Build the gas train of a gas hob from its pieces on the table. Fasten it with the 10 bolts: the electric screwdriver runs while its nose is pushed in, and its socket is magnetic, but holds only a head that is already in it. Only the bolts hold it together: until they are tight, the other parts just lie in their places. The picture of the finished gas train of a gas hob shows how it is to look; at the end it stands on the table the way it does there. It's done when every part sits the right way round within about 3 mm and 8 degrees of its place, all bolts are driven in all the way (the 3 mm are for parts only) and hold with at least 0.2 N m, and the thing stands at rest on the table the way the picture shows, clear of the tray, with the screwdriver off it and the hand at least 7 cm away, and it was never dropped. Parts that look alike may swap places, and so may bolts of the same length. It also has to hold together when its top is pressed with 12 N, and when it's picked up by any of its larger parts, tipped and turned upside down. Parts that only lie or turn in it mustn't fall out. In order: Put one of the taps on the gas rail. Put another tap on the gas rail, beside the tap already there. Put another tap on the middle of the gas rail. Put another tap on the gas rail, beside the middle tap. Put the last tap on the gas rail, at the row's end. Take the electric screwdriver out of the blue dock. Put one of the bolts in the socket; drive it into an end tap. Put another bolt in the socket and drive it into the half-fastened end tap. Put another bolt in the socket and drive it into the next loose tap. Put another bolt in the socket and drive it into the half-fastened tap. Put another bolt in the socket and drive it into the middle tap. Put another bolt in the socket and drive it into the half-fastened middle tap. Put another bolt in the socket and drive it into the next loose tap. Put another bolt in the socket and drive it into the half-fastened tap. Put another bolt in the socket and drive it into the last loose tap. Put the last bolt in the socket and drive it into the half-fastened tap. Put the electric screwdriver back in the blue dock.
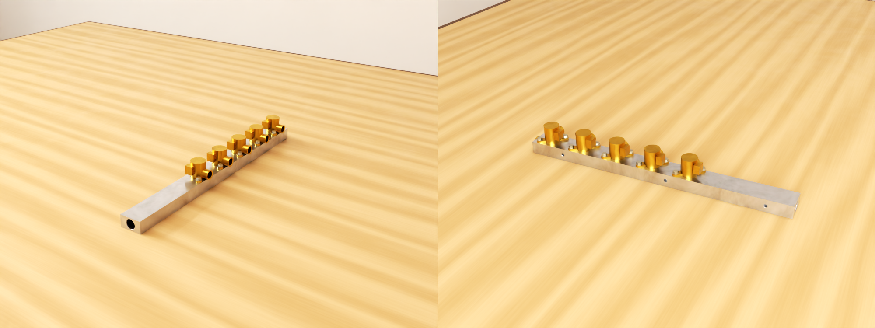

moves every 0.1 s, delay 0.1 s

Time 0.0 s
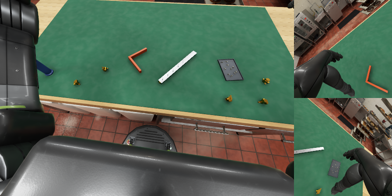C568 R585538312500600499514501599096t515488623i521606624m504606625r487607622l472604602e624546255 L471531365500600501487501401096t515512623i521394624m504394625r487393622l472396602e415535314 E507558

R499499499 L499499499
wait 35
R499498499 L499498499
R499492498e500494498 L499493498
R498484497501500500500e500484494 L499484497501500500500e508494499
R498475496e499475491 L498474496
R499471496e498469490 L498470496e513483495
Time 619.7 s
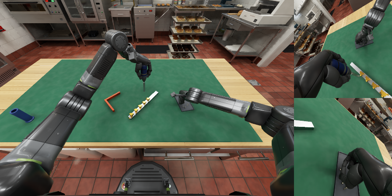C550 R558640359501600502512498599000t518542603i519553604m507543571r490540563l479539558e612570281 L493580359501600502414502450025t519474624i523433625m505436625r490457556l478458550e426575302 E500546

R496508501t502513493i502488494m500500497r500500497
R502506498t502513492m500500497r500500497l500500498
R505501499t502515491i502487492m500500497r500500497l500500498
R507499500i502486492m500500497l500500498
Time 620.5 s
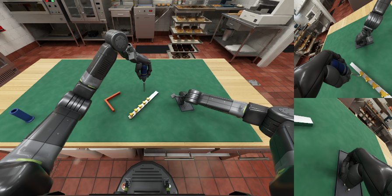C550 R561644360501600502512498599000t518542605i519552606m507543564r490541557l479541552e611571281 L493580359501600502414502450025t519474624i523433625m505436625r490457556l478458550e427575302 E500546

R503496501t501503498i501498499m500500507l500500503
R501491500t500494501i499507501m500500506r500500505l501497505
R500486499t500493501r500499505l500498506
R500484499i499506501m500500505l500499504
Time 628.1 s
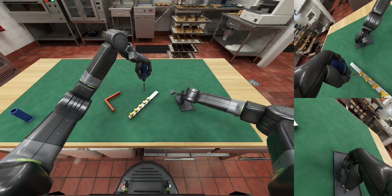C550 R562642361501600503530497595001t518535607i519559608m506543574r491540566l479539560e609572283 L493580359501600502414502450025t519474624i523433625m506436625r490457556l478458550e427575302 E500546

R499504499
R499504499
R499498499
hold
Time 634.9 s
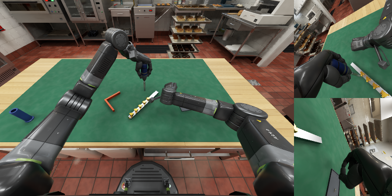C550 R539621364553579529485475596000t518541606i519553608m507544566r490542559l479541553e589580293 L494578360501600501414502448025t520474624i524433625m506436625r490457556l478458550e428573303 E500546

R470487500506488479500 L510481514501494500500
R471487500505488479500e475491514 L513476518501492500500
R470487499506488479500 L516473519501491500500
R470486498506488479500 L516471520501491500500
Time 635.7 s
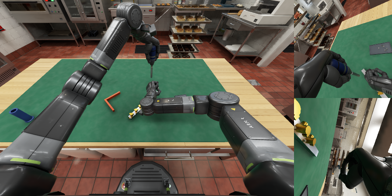C550 R515610364572533561441482579000t518541606i519553608m507544566r490542559l479541553e569574303 L506561374501600502427502431025t519474624i524433625m506436625r490457556l478458550e444554308 E500546

R475489499505489481500 L516490492501497500500
R478489500504490483500 L516496484
R482490501504491486500 L515500481501499500500
R486492503503493488500 L514500482
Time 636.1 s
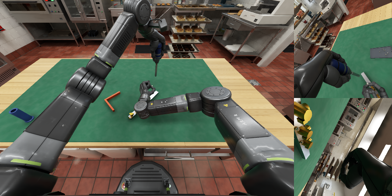C550 R506605365568512572428493569000t518541606i519553608m507544566r490542559l479541553e563570305 L512560370500600503430502429025t519474624i524433625m506436625r490457556l478458550e447554308 E500546

R491493504502495491500 L511500485
R494494504502496494500 L508500488
R498495503501497496500 L504499492
R501498503e500495501 L502498496
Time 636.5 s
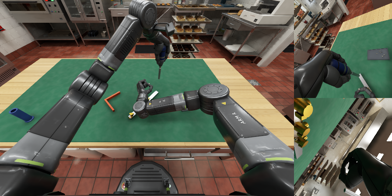C550 R503603367565503576424499565000t518541606i519553608m507544566r490542559l479541553e561568306 L515560366500600503430502429025t519474624i524433625m506436625r490457556l478458550e448556307 E500546

R503499502
hold
hold
hold
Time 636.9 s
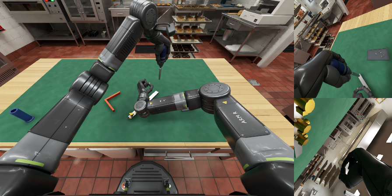C550 R504603368564503576424500564000t518541606i519553608m507544566r490542559l479541553e562567306 L516561365500600503430502429025t519474624i524433625m506436625r490457556l478458550e448556307 E500546

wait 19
Lt501466486
hold
hold
hold
hold
L498498499
L496499499500501500500
L491499499
L486500500500502500500
R499498499 L481502501500502500500
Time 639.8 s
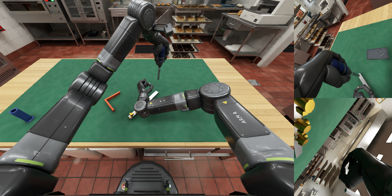C550 R504603368564503576424500564000t518541606i519553608m507544566r490542559l479541553e562567306 L513561365500600503429502430025t519474624i524433625m506436625r490457556l478458550e446557307 E500546

L477504502500503500500
L476503502500503500500
L479502501
L485502500499502500500
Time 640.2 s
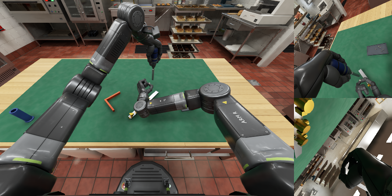C550 R504602368564503576424500564000t518541606i519553608m507544566r490542559l479541553e562567306 L504563367500600503426502432025t519474624i524433625m506436625r490457556l478458550e440560307 E500546

L491502499
L495501500
hold
hold
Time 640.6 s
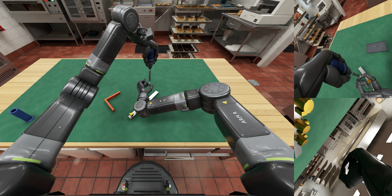C549 R507604372564503577423500564000t518541606i519553608m507544566r490542559l479541553e566569310 L505566371500600502426502433025t519474624i524433625m506436625r490457556l478458550e442563310 E500546

hold
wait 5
L500497498501500500500
hold
L500498499i497518494
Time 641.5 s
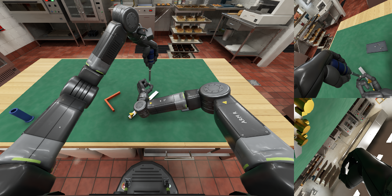C550 R504602368564503576424500564000t518541606i519553608m507544566r490542559l479541553e562567306 L501564367500600503425502433025t519474624i524433625m506436625r490457556l478458550e438561307 E500546

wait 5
Li498517494
hold
hold
hold
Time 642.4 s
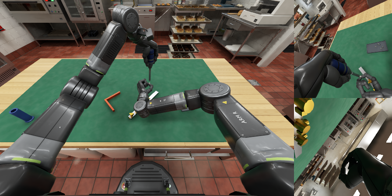C550 R504602368564503576424500564000t518541606i519553608m507544566r490542559l479541553e562567306 L501564367500600503425502433025t519474624i523433625m506436625r490457556l478458550e438561307 E500546

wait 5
R500497499
R500494498
R501490498
R501488498
R500488499
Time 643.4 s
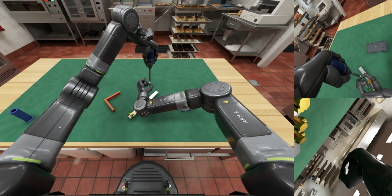C550 R504600368564503577423500564000t518541606i519553608m507544566r490542559l479541553e563566306 L501564367500600503425502433025t519474624i523433625m506436625r490457556l478458550e438561307 E500546

R500491499
R500494499
R500495499
hold
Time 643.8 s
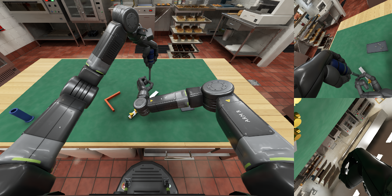C550 R504597368564503576423500564000t518541606i519553608m507544566r490542559l479541553e563564306 L501564367500600503425502433025t519474624i523433625m506436625r490457556l478458550e438561307 E500546

R500497499
R501498499
hold
R501498500
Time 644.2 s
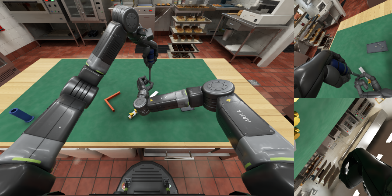C550 R504597368564503576424500564000t518541606i519553608m507544566r490542559l479541553e563564306 L501564367500600503425502433025t519474624i523433625m506436625r490457556l478458550e438561307 E500546

hold
R500497499
R500497499
R500497499
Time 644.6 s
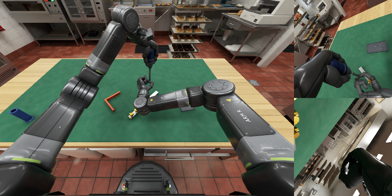C550 R504596368564503576423500564000t518541606i519553608m507544566r490542559l479541553e563564306 L501564367501600503425502433025t519474624i523433625m506436625r490457556l478458550e438561307 E500546

R501497499
R501498499
R500500499 Lt501466487
R500502499
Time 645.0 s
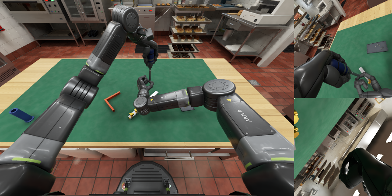C550 R504596368564503576424500564000t518541606i519553608m507544566r490542559l479541553e564564306 L501564367501600503425503433025t519474624i523433625m506436625r490457556l478458550e438561307 E500546

R500505499
R500507499
R500509499
R500509499
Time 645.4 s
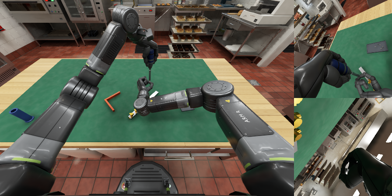C550 R504599368564503576424500564000t517541605i519553607m507544566r490542559l479541553e563566306 L501564367500600503425502433025t519474624i523433625m506436625r490457556l478458550e438561307 E500546

R500510499i500498499
R500508499
R500495499
hold
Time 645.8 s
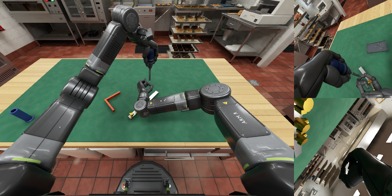C550 R504602368564503576423500564000t517541605i519553607m507544566r490542559l479541553e563568306 L501564367500600503425502433025t519474624i523433625m506436625r490457556l478458550e438561307 E500546

hold
hold
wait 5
Lt500466486
hold
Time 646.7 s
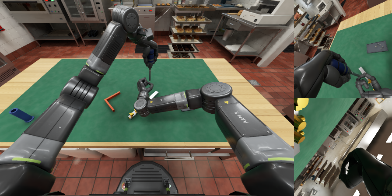C550 R504600368564503576424500564000t517541605i519553607m507544566r490542559l479541553e563567306 L501564367500600503425502433025t519474624i523433625m506436625r490457556l478458550e438561307 E500546

hold
hold
hold
hold
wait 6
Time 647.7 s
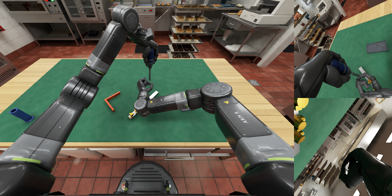C550 R504600368564503576424500564000t517541605i519553607m507544566r490542559l479541553e563567306 L501564367500600503425502433025t519474624i523433625m506436625r490457556l478458550e438561307 E500546

hold
hold
hold
hold
hold
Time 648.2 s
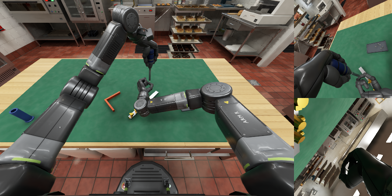C550 R504600368564503576424500564000t517541605i519553607m507544566r490542559l479541553e563567306 L501564367500600503425502433025t519474624i523433625m506436625r490457556l478458550e438561307 E500546

hold
hold
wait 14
R500499498t501503499i501497499m500500501
R497499495t502509495i502492495r500500501l500500501
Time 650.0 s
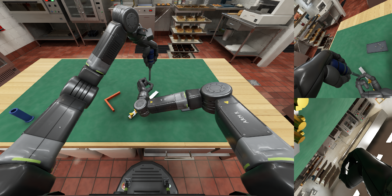C550 R504600368564503576424500564000t517541605i519553607m507544566r490542559l479541553e563567306 L501564367500600503425502433025t519474624i523433625m506436625r490457556l478458550e438561307 E500546

R494500490t502515491i503487491r499500500l501500500
R494500484497500503500t503517489i503484489m500500498r500501499l500500499 Lt501466487
R500502480495500506500t502516489r500501498l500501498
R512502478491501510500t503517489m500500497r500501498e520500497
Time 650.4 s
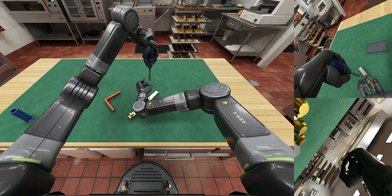C550 R502601364564506576423499564000t517543605i519551607m507544565r490542558l479541553e563568305 L501564367500600503425502433025t519474624i523433625m506436625r490457556l478458550e438561307 E500546

R525504479487501513500i503484489m500501498r500501498 L500498498
R539503482483501517500l500500499 L499501496
R548505484480500519500t503515490i503486490r500500499e563495482 L497506493500501500500
R548504486479501521500t502512492i502489492m500500501r500499500 L494513488500503500500
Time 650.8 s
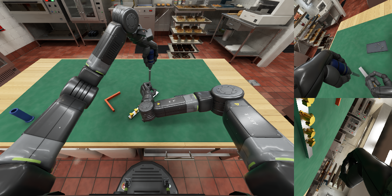C549 R515606361561529573424498565000t517543606i520551608m507545563r490543556l478542552e579570307 L505567370501600503426502433025t519474624i523433625m506436625r490457556l478458550e442564310 E500546

R543503488478501522500t502512493r500499501l501500501 L490518483500504500500e480519494
R532502491477501523500t502512492m500499502 L486525477500505500500e470520491
R520501495477501523500i502488492r500500501l501499501 L483529474500506500500
R505499499477501523500r500500501l500499501 L482531472500506500500
